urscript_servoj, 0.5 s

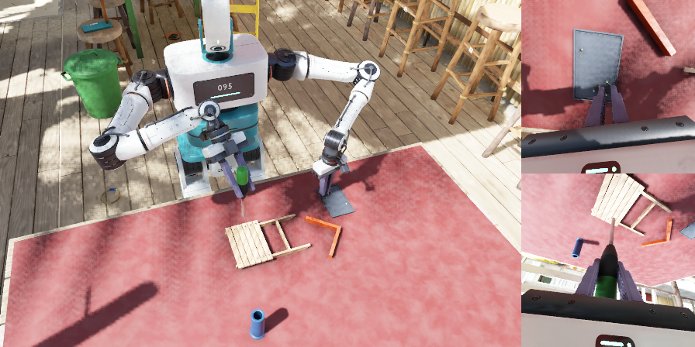R joints 87 31 -76 128 57 -90 73, 464 -30 289, 60 23 -76, -34 94 1, 35. L joints 67 74 -94 121 71 -71 -114, 340 328 31, 0 0 -100, 27 -96 0, 12. Torso joints 369. Base. Camera 1231 -249 1186, -66 23 -72, 32 95 1
servoj([1.5224, 0.5341, -1.3239, 2.2281, 0.9966, -1.5787, 1.2787]) # right
rq_move(185) # right
servoj([1.1764, 1.2947, -1.6429, 2.1101, 1.2364, -1.2464, -1.9965]) # left
rq_move(230) # left
set_torso([0.369])
set_base([0.000, 0.000, 0.0000])

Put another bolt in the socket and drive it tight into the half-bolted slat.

servoj([1.5239, 0.5340, -1.3223, 2.2300, 0.9981, -1.5807, 1.2796]) # right
rq_move(255) # right
servoj([1.1629, 1.2452, -1.6357, 2.0027, 1.2441, -1.2146, -2.0505]) # left
